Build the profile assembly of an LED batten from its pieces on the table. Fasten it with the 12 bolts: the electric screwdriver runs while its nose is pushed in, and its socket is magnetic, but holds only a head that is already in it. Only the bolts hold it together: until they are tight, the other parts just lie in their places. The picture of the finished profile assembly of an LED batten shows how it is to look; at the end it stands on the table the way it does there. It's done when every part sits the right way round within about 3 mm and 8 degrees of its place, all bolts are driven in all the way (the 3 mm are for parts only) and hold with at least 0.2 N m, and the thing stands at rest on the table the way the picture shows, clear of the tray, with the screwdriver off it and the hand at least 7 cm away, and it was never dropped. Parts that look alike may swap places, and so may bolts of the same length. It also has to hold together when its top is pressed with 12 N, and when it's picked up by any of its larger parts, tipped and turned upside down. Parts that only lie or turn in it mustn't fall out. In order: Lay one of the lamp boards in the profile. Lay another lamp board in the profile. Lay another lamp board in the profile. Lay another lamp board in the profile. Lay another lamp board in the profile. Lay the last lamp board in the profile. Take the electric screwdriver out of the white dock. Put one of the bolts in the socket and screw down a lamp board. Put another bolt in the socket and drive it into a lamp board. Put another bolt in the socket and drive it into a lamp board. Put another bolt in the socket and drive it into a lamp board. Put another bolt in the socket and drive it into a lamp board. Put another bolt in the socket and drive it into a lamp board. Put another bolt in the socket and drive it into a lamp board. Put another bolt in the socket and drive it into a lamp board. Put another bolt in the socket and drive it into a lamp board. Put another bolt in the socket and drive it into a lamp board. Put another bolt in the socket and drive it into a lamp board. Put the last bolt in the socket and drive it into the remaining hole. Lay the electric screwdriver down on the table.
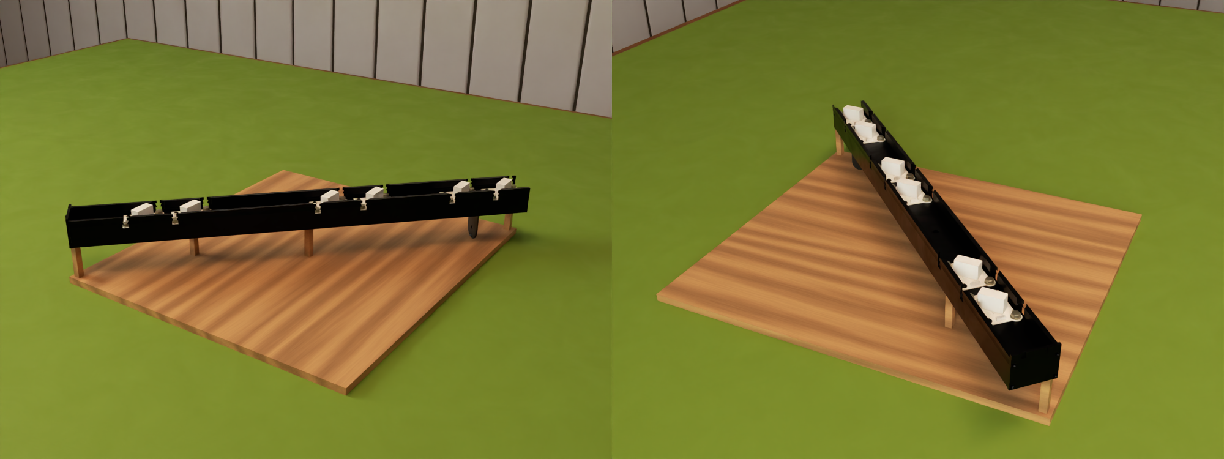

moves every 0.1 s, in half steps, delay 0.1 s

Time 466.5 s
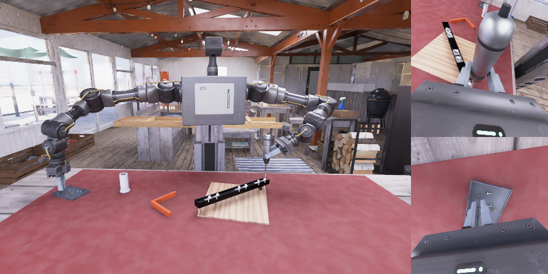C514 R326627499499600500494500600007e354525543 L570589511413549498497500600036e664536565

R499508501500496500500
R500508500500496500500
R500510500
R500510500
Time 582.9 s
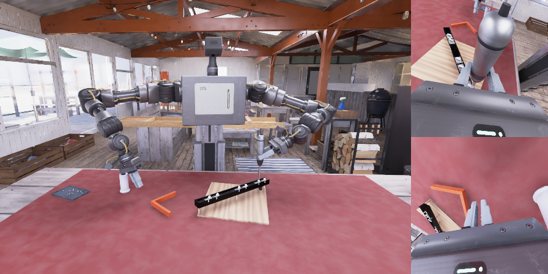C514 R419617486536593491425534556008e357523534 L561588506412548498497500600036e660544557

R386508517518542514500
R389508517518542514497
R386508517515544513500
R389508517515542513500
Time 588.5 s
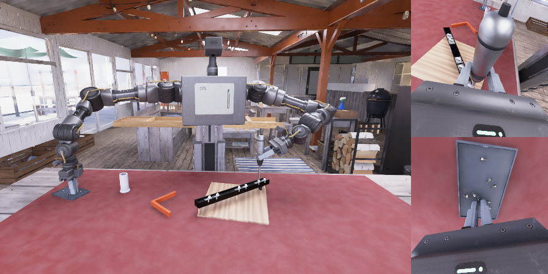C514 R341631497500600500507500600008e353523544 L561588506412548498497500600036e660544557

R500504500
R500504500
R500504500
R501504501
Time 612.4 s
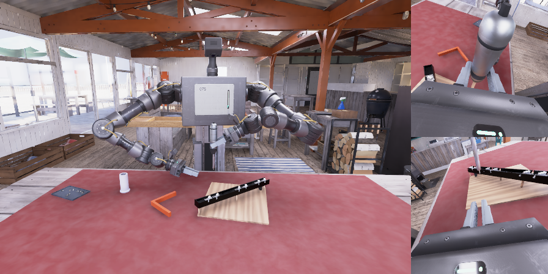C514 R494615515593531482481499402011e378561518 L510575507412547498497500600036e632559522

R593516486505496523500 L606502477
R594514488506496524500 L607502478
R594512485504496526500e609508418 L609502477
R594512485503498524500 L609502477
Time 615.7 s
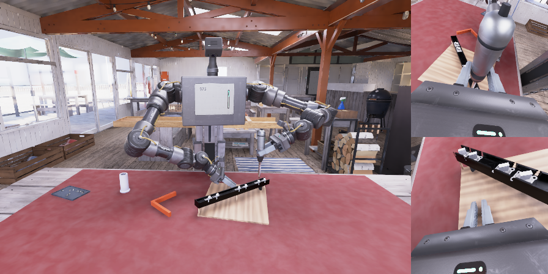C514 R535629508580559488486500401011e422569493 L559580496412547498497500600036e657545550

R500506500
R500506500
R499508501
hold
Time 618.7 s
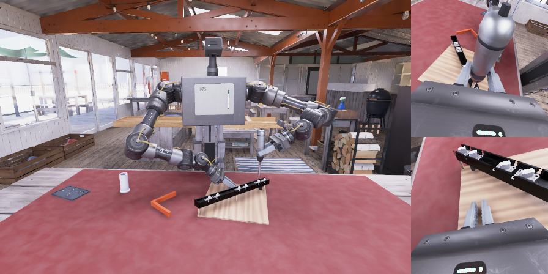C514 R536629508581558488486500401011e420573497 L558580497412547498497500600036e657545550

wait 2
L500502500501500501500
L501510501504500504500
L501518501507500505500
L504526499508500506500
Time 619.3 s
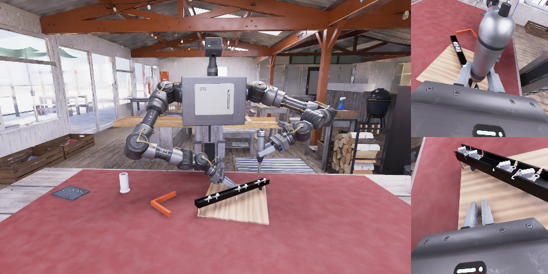C514 R536629508581558488486500401011e420573497 L559582497411545499497497600036e657546550

R499508499 L506528495511500506500
L505530493510500508500
L503522494507500505500
hold
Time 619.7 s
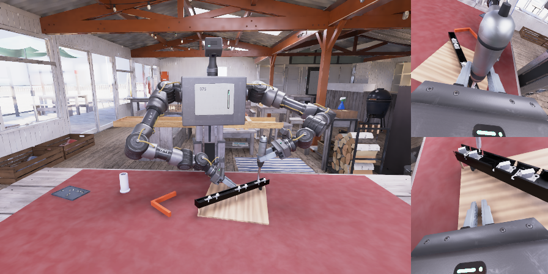C514 R536629508581558488486500401011e420573497 L559588496409542502498491600036e656550549

R497506500 L501500499
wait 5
L500500500
L501504499
L501506499
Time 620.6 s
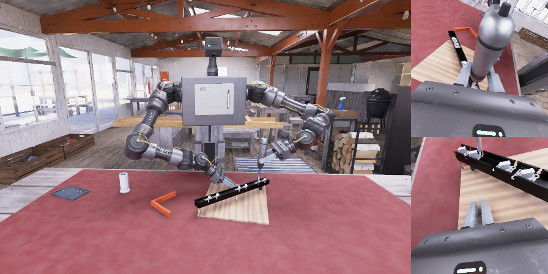C514 R535629508581558488486500401011e420573497 L560589496409542502498491600036e655550549

L503504497
L503500497
L503498494
Le502492496
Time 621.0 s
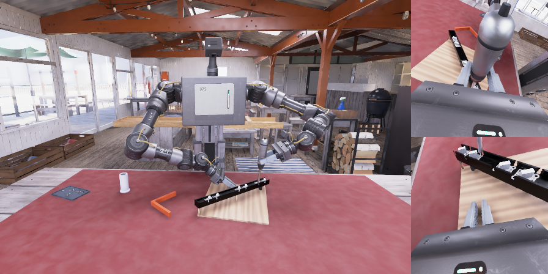C514 R535629508581558488486500401011e420573497 L560589495409541502498491600036e655550549

L504500496
L503500497
L503502497
L501502499
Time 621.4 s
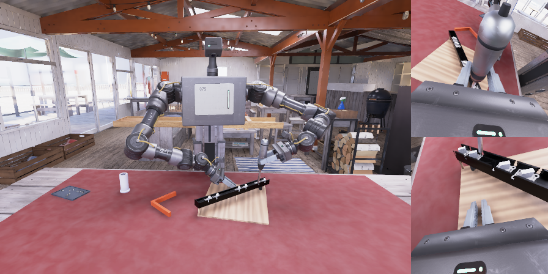C514 R535629508581558488486500401011e420573497 L560589495409541502498490599036e655549548

L501500501
L497500506494500497500
L494500511492500494500
L492500512493500495500
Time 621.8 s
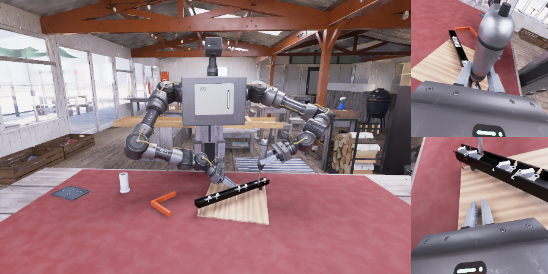C514 R535629508581558488486500401011e420573497 L560590495409542501498492600036e656549549

hold
L499500501500500500500
L501498499
L501498499
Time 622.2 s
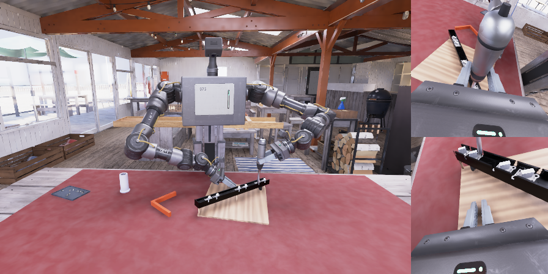C514 R536629508581558488486500401011e420573497 L559590497410544500497495600036e656549550

hold
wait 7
L501500499
hold
L502498496
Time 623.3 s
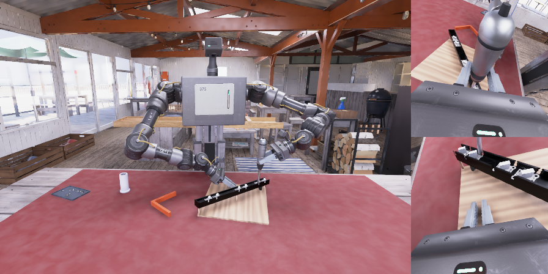C514 R535629508581558488486500401011e420573497 L559590496410544500497494600036e656549550

hold
hold
L501500501
hold
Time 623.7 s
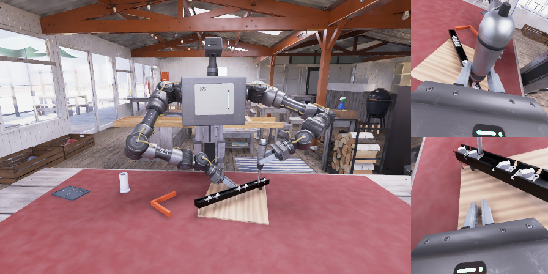C514 R535629508581558488486500401011e420573497 L559590496410544500497494600036e656549550

hold
L500498500
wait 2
L501498499
hold
L503500497
L503502497
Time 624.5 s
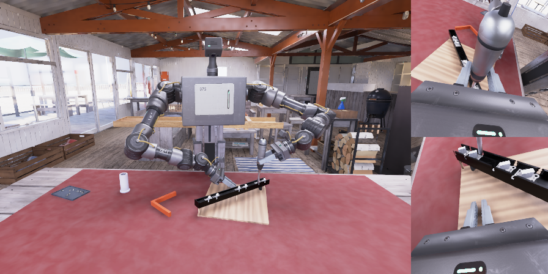C514 R535629508581558488486500401011e420573497 L559590496410544500497494600036e656549550

L503504497499500499500
hold
L501502501497500497500
L500500506493500495500
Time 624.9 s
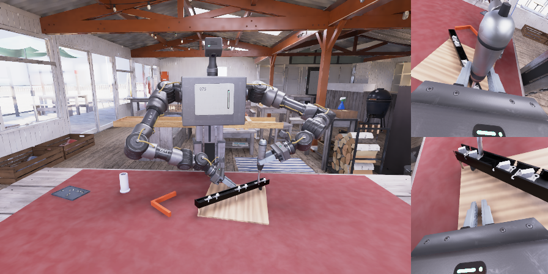C514 R535629508581558488486500401011e420573497 L559591496410543500498494600036e656549549

L497500508492500494500
L495500510492500494500
L497500508
L498500504497500497500
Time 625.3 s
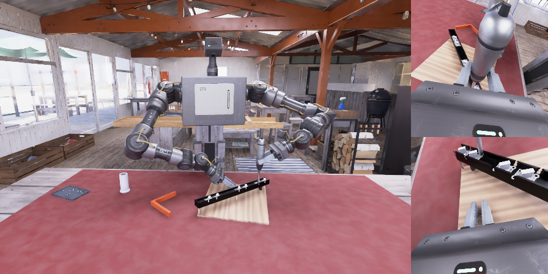C514 R535629508581558488486500401011e420573497 L558591498411546498497500600036e656549551

hold
hold
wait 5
L501504501
hold
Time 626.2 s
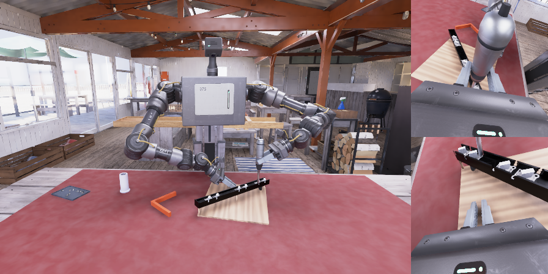C514 R535629508581558488486500401011e420573497 L558591498412547497497500600036e657549551

L500506500
R500508500
hold
hold
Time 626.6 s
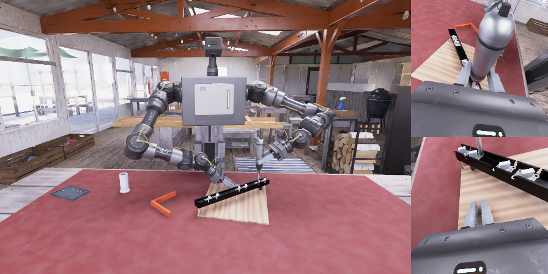C514 R536629508581558488486500401011e420573497 L558591498412547497497500600036e656549551

L500506500
R499506499
hold
hold
hold
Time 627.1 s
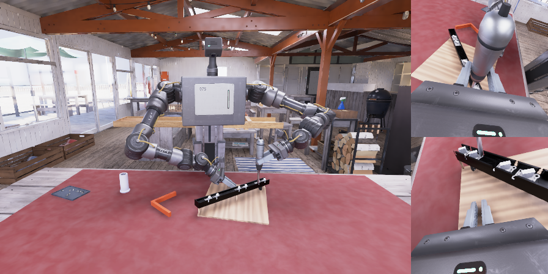C514 R536629508581558488486500401011e420573497 L558591498412547497497501600036e656549551

L500506500
hold
R499508499
hold
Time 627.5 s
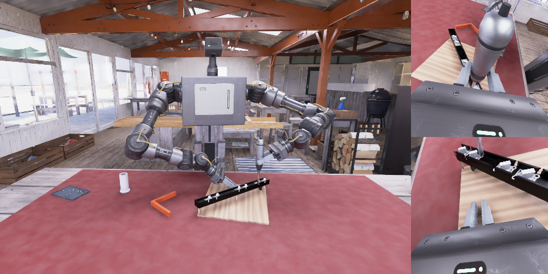C514 R536629508581558488486500401011e420573497 L558591498412547497497500600036e656549551

hold
L500506500
hold
hold
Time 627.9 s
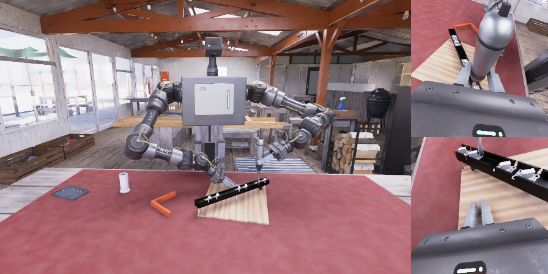C514 R536629508581558488486500401011e420573497 L558592498412547497497501600036e656549551

hold
L500506500
hold
hold
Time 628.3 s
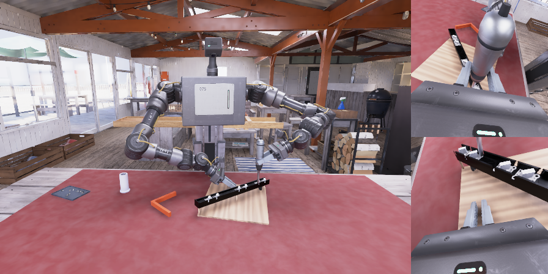C514 R536629508581558488486500401011e420573497 L558592498412547497497501600036e656549551

hold
L500506500
hold
hold
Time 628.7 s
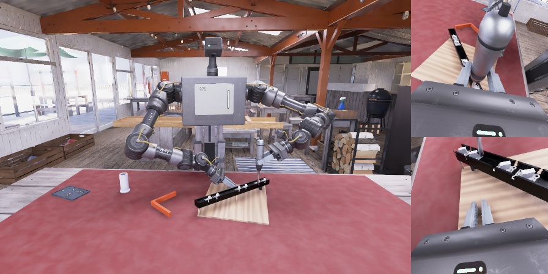C514 R536629508581558488486500401011e420573497 L558592498412547497497501600036e656549551

hold
hold
hold
Le490532507
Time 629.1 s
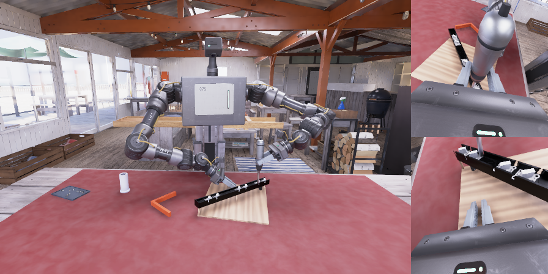C514 R536629508581558488486500401011e420573497 L558592498412547497497500600036e656549551

L500506500
hold
hold
hold
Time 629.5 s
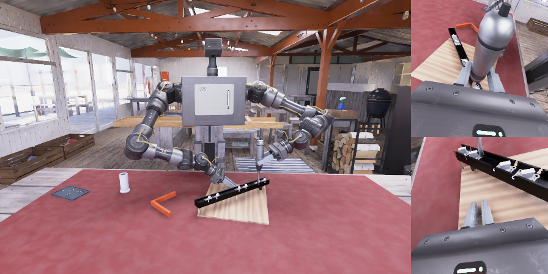C514 R536629508581558488486500401011e420573497 L558592498412547497497500600036e655553552

L500506500
hold
hold
hold
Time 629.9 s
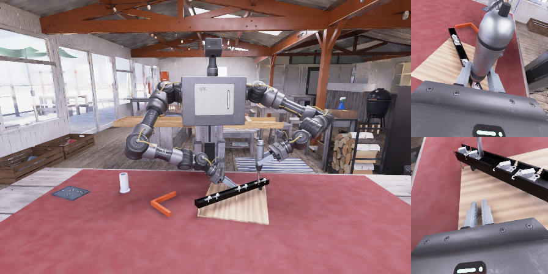C514 R536629508581558488486500401011e420573497 L558592498412547497496500600036e655553552

L501506501
hold
hold
L501502501
L501498501
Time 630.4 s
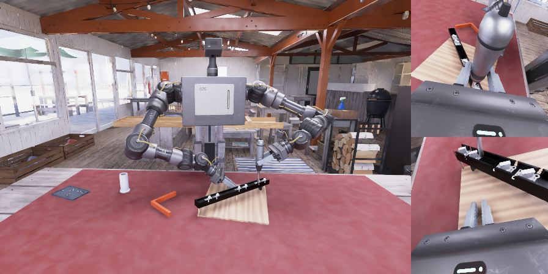C514 R536629508581558488486500401011e420573497 L558592498412547497497501600036e655553552

L500496500
R499506499 L500496500
L501500501
L501504501
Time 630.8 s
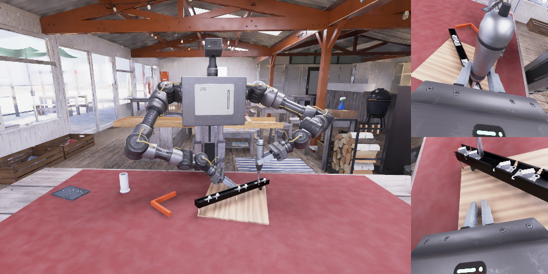C514 R536629508581558488486500401011e420573497 L558592498412547497497500600036e655553552

L501508501
L501510501
hold
R499508499
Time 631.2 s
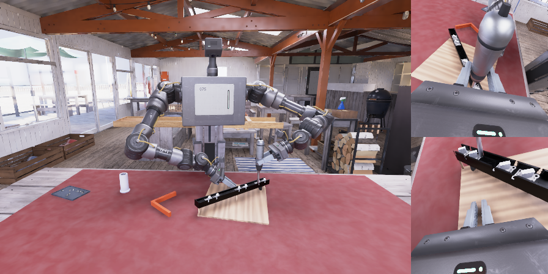C514 R536629508581558488486500401011e420573497 L558592498412547497497501600036e655553552

L501506501
hold
hold
hold
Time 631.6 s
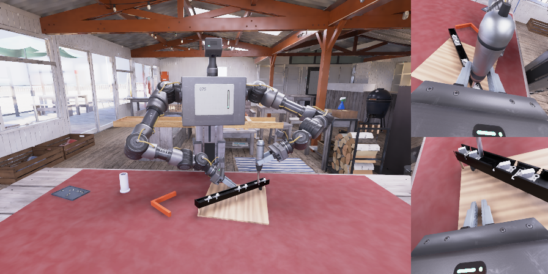C514 R536629508581558488486500401011e420573497 L558592498412546497497501600036e655553552

L500498500
L500490500
L500482500
L501478501
R499506501 L501480501
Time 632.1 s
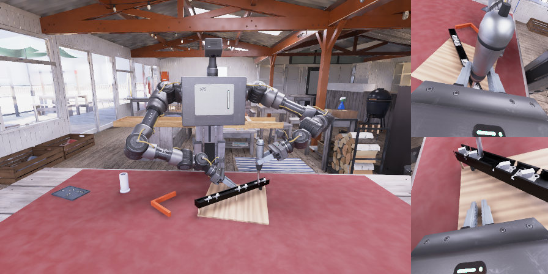C514 R536629508581558488486500401011e419573497 L558590498412547498497500600036e656552552

hold
hold
hold
hold
